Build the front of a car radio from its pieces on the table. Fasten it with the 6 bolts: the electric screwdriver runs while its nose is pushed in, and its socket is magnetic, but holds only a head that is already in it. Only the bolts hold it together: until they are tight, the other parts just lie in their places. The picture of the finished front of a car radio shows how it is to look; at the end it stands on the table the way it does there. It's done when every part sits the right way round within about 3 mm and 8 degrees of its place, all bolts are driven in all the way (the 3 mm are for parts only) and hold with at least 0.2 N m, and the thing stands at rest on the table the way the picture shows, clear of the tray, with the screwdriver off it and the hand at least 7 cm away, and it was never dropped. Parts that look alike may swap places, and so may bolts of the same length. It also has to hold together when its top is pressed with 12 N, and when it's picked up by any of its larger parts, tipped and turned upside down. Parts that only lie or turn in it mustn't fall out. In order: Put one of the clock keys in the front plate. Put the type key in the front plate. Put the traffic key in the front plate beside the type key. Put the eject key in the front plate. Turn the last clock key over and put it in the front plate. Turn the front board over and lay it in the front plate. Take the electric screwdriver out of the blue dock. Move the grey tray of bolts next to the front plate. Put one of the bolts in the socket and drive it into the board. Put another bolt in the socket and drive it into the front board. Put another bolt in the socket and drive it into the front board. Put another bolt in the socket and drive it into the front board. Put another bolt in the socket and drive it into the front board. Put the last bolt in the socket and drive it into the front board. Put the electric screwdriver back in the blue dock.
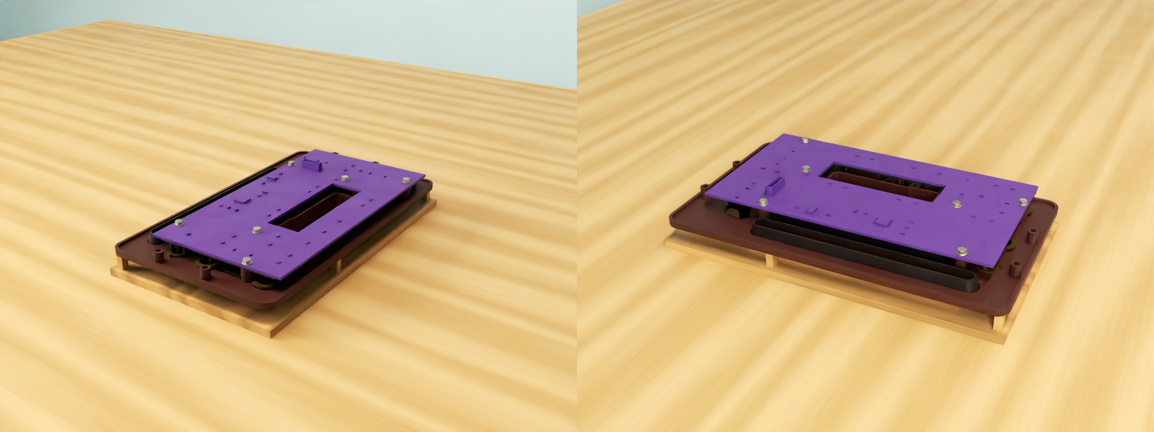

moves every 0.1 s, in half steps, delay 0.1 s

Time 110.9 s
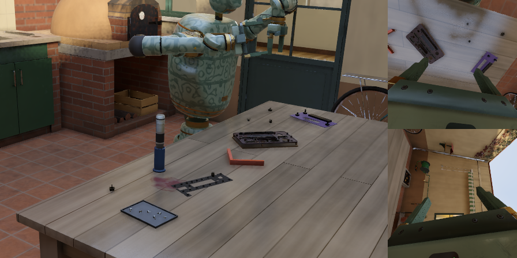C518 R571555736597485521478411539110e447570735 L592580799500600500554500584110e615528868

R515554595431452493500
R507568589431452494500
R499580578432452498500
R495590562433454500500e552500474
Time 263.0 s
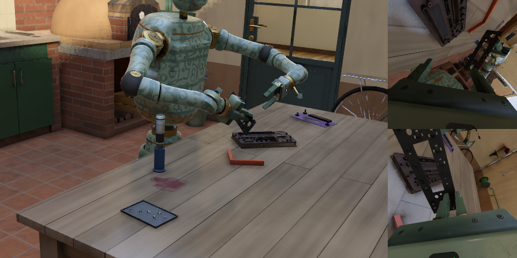C518 R560631714578534552551416479014e446595677 L582631771426550455494429430092e593590863

R531486559562514501500 L479470431507484560500
R531488557559510499500 L479470433508488558500
R527488547553508499500 L483474442507490552500
R519490539543506499500 L488478454507494543500
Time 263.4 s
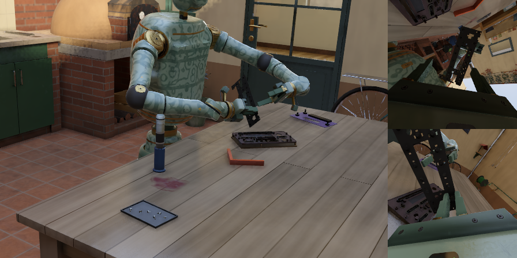C518 R567629726583511555548437439014e450609683 L578624756416517448533440427092e591599849

R512492528531504499500 L491484469504496530500
R505494515518502500500 L494490481502498518500
R502498508508500500500 L496496491
L497498497500500502500
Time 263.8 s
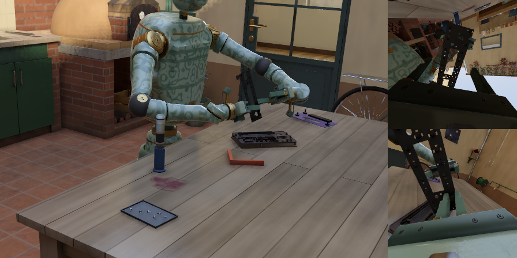C518 R569627731584500554546451426014e452619689 L576622749415501447546450426092e588603840

hold
R500498502500500500500
L500500502
hold
hold
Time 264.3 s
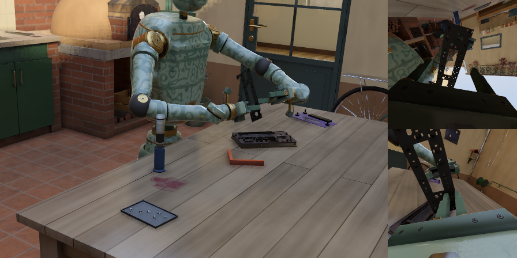C518 R569627731584499554547451426014e452619690 L576622749415501447546450426092e588603840

hold
hold
hold
R498500500
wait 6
L495500497
L489500494
L479500490498500500500
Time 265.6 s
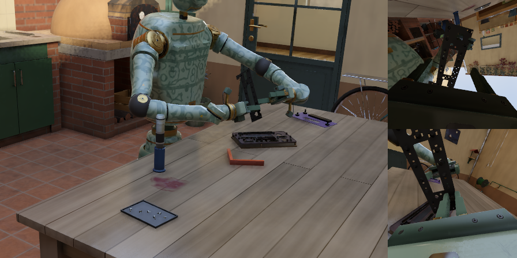C518 R569627731584500554547451426014e452619690 L576622749415501447546450426092e588603840

L472500486
L467500481498500500500
L467500479
L472498484498500502500
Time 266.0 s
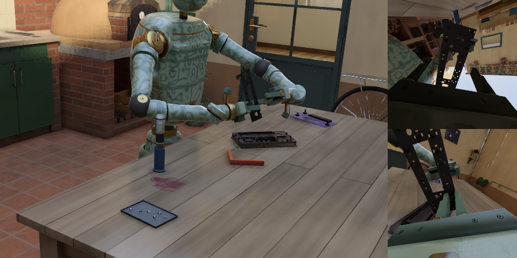C518 R569627731584500554547451426014e452619690 L570622745415500447546450427092e586606838

L477498489
L481498490
L484498491
L489500494
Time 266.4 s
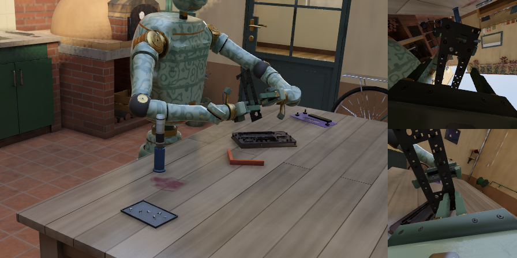C518 R569627731584500554547451426014e452619690 L565622742415498447547450427092e586607837

L493498497
L496498501
hold
hold
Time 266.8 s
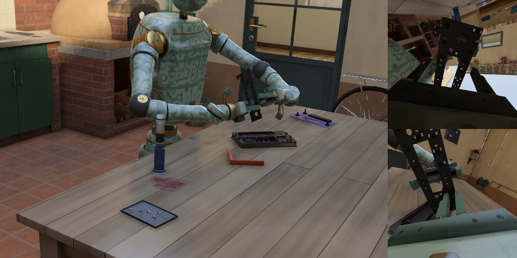C518 R569627731584499554547451426014e452619690 L563622741415498447547450427092e585607837

hold
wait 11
L498500500500500500492
hold
L500498500500500498492
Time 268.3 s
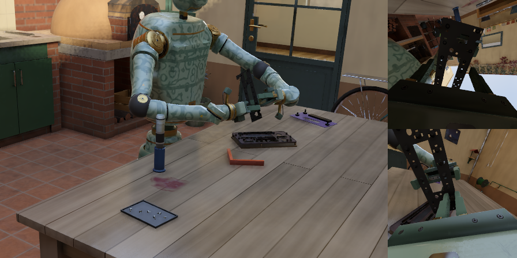C518 R569627731584500554547451426014e452619690 L563622741415498447547450427084e585607837

L500498500
L500500500500500500492
hold
L498498500500500500492
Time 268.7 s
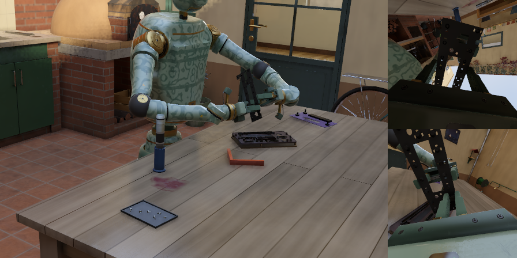C518 R569628731585500553546451426014e452619690 L564622741415499447546449427072e585607837

hold
hold
L500500500
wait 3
R498498500500500500517
hold
hold
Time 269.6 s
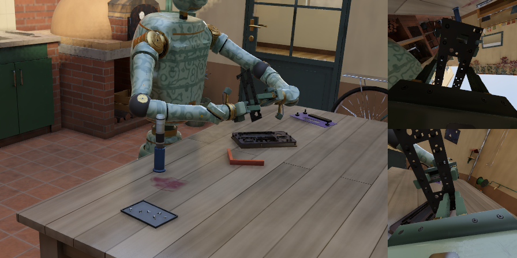C518 R569628731585500553546451426014e452619689 L563622741415499447546449427072e585607837

hold
hold
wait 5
R500498502
hold
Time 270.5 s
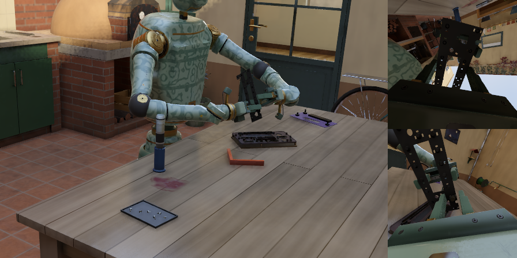C518 R569627731585500553546451426031e452619689 L564622741415499447546449427072e585607837

hold
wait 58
R496500499
R493500495
R484498491
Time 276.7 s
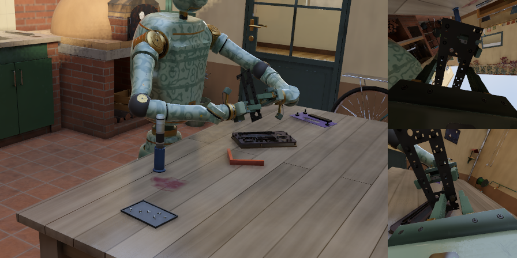C518 R569627731585500553546451426031e451618689 L564622741415499447546449427072e585607837

R472498486
R458498478
R446498469 L500500502502500498500
R438498460498498498500 L502504502505500493500
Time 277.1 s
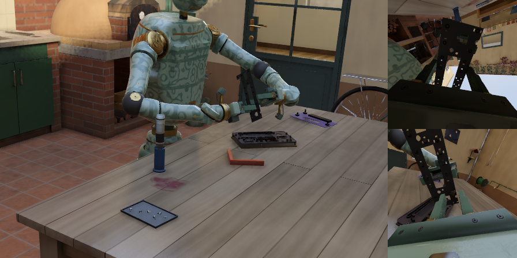C518 R560627726585500553546451426031e442616688 L564622741415500447546450427072e586607837

R435498457491498498500 L506510501511498485500
R441498462481498498500 L513516501521498475500
R450494468469498497500 L521524504529500463500
R464494475458496493500 L525532503533500456500e525430494
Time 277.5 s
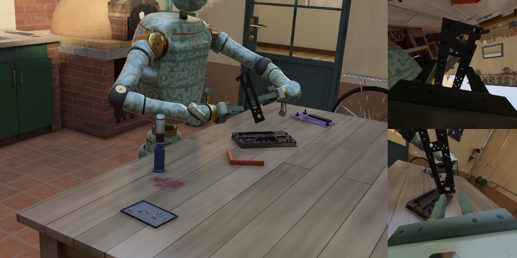C518 R547627717584506554546440435031e430608686 L567626742418523448538453420072e589600838

R475496481447492491500 L529536502540498448500
R483494485439490493500 L536536505543496446500
R486492485437488493500 L536532506541494444500
R488492484437484493500 L539530508539494444500
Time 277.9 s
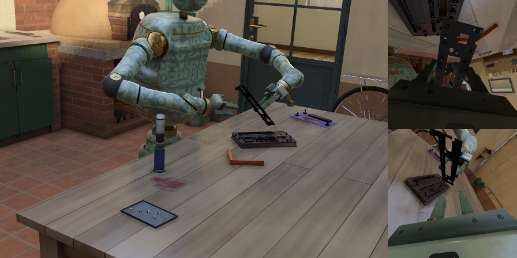C518 R543625713581525553545415471031e427596682 L574634743437567460525469408072e593583834

R486492485437480493500 L541530508541494444500
R486492485437478493500 L541530508541494442500
R486492485440476495500 L539528508537494445500
R486492485442472496500 L537528508532494450500
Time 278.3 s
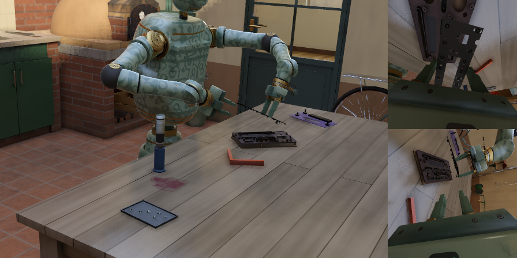C518 R540624709575545549540411521031e428588679 L583640745473595483520488403072e590568823

R484494485442470496500 L530532508528494457500
R484494485442468498500 L522538506520496469500
R484492485445464500500 L511544504512498481500
R484492485447462499500 L505546503508500488500
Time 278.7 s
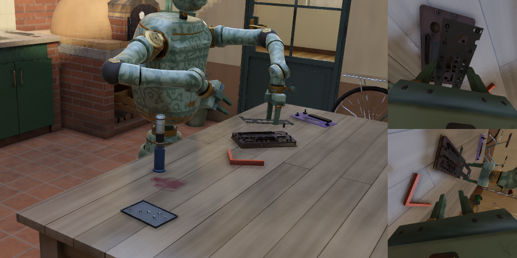C518 R537622706564564542526430566031e429584678 L589649746498600499522499402072e585566813

R483492485449460501500 L500542502
R483492485451456502500 L496532501
R484492485453454502500 L498520500
R484492483454452504500 L500512500
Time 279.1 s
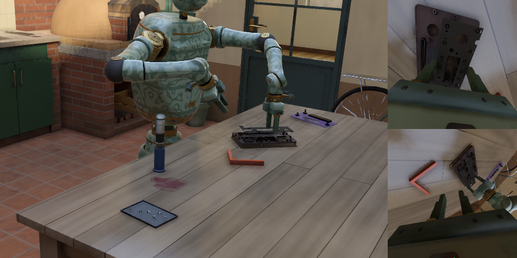C518 R533621702552579534499461592031e433583677 L589656746500600500522500402072e584570811

R482492483456452505500
R484490483459450507500
R484488485461446508500
R484488485464446512500
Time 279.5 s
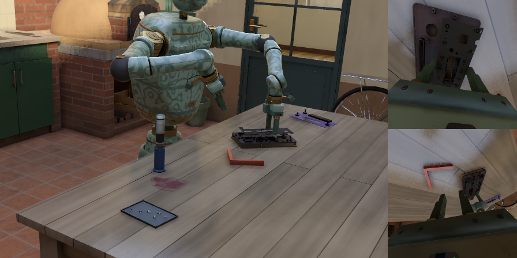C518 R530619698539589525468488594031e437581675 L589657746500600500522500402072e584571811

R484488483466446514500
R484488483470444513500
R484488483472442514500
R484490483473442516500
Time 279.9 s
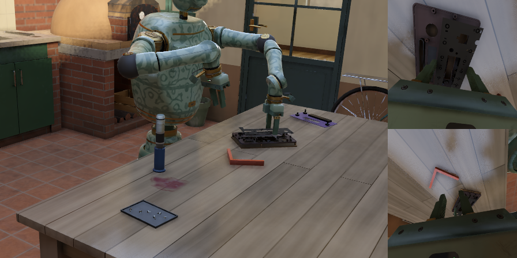C518 R526616694520597513428505569031e445577674 L589657746500600500522500402072e584571811

R482488483475442518500
R483488485481446518500
R485490487485454516500
R490492490488466513500
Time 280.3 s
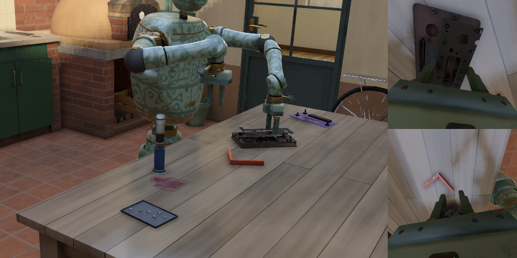C518 R523614690504600502406503534031e451572673 L589657746500600500522500402072e584571811

R493494495493480508500
R496498499497488505500
hold
hold
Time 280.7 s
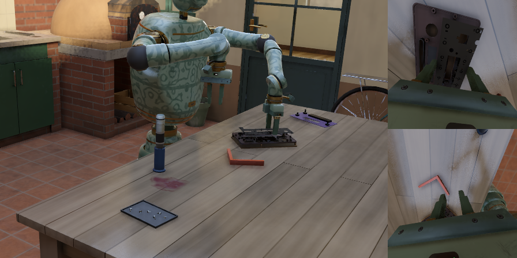C518 R522614689500600499403500523031e452570673 L589657746500600500522500402072e584571811

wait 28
L498502502
L498504502
L498510502500498500500
L498514502
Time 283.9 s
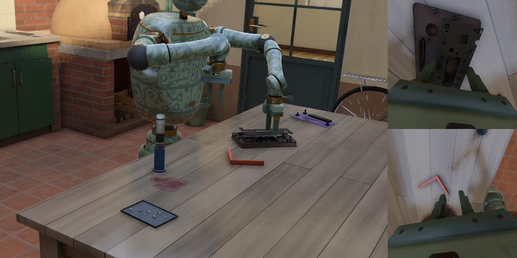C518 R522614689500600499403500523031e452570673 L589657746500600500522500402072e584571811

L498514502
L500512502
L500510502
L500506500
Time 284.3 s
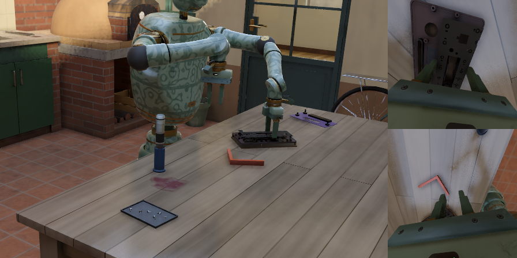C518 R522614689500600499403500523031e452570673 L589661746500600500522500403072e584574811

L500502500
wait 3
L498500500
hold
hold
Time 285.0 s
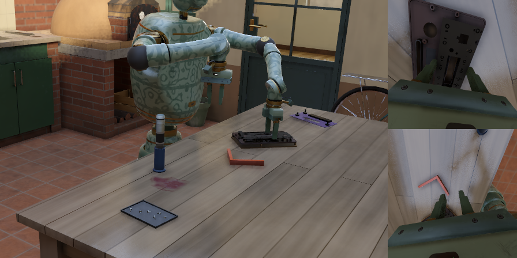C518 R522614689500600499403500523031e452570673 L589662746500600500522500403072e584574811

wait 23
L500502500
L500504500
L498504500
L498504500
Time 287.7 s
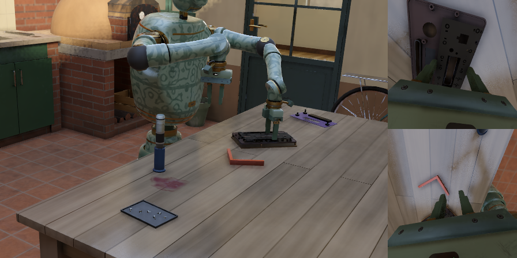C518 R522614689500600499403500523031e452570673 L589663746500600500522500403072e584575811

hold
L500502500
L500504500
L498504500
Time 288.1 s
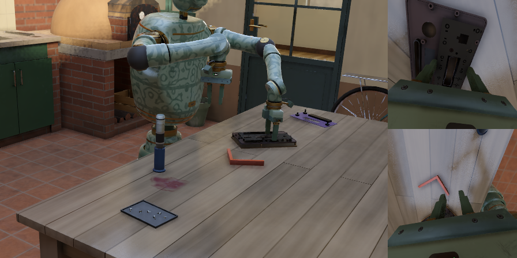C518 R522614689500600499403500523031e452570673 L589664746500600500522500403072e583576810

hold
L498502500
L498502500500498500500
hold
L498502500500496500500
hold
L498502500500498500500
hold
L498502502500500500500
L498502502500502500500
hold
L498502502500504500500
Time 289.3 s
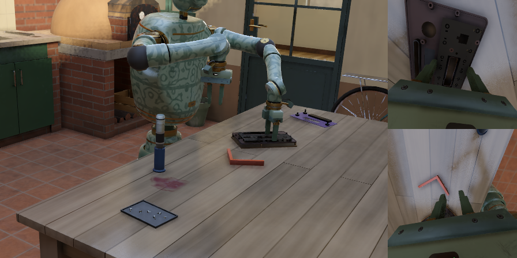C518 R522614689500600499403500523031e452570673 L589664746500600500522500403072e584576811

hold
hold
L498502500500502500500
hold
L498502500500500500500
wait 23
L498502500500500500514
L498502500500500500508
hold
hold
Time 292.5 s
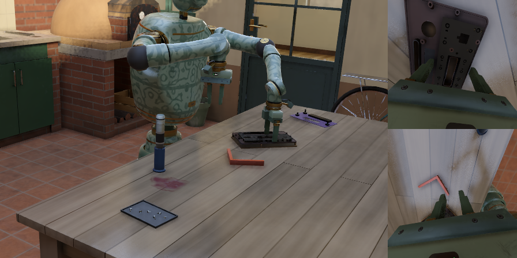C518 R522614689500600499403500523031e452570673 L588664746500600500522500403080e583576810

L500496502
L500492502
L500482502
L500468502
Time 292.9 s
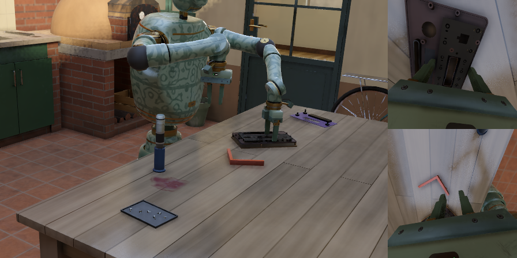C518 R522614689500600499403500523031e452570673 L589663746500600500522500403080e584575811

L500454500
L500446500
L498450500
L498462500
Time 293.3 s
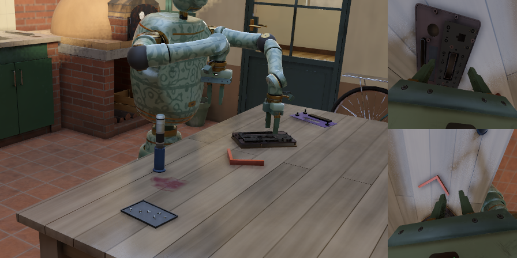C518 R522614689500600499403500523031e452570673 L589653746500600500522500403080e585567813

L498478500
hold
L500498500
hold
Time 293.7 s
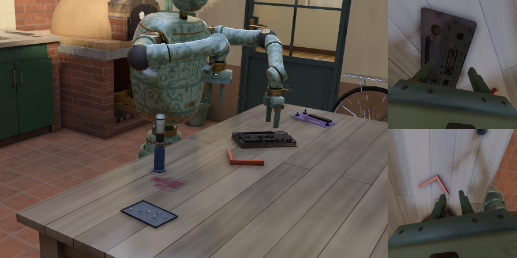C518 R522614689500600499403500523031e452570673 L589649746500600500522500403080e585566813

hold
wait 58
B499506494
B497518484
B495530473
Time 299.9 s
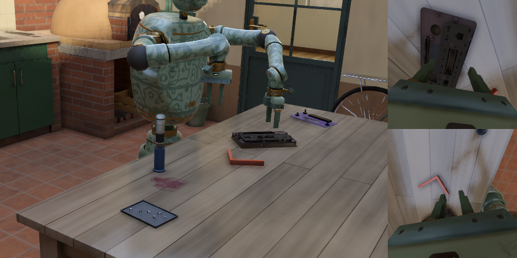C518 R521614690500600499403500525031e451570677 L588649746500600500521500402080e586566814

B494540464
B494546458
B494549455
B494549456
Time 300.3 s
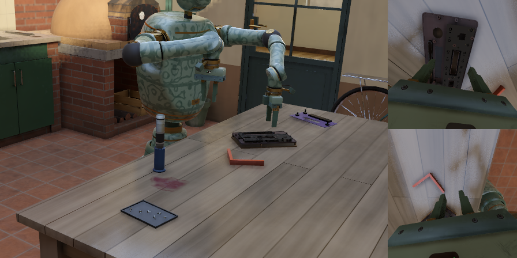C518 R515614702500600499407500536031e443570698 L588649750500600500510500400080e594566817

B494543461
B495534469
B496523480
B498509491
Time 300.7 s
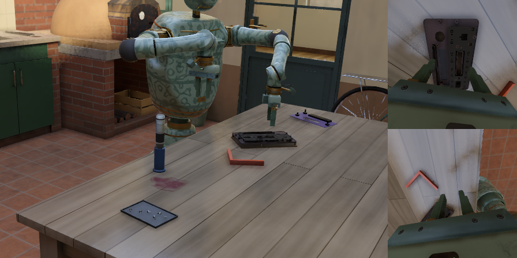C518 R510613714500600499411500546031e438570715 L588649753500600500499500400080e601566819

hold
hold
hold
hold
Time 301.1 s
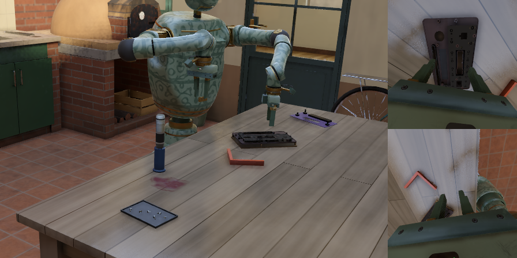C518 R509614714500600499411500547031e438570715 L588649753500600500498500400080e601566818

hold
hold
hold
hold
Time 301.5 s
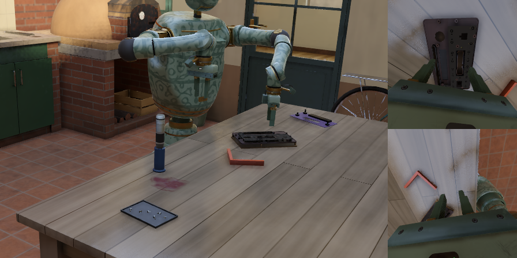C518 R509614714500600499411500546031e438570715 L588649753500600500498500400080e601566818

hold
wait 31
L500498500500500500492
L504500507500502500500
L512500516500504500492
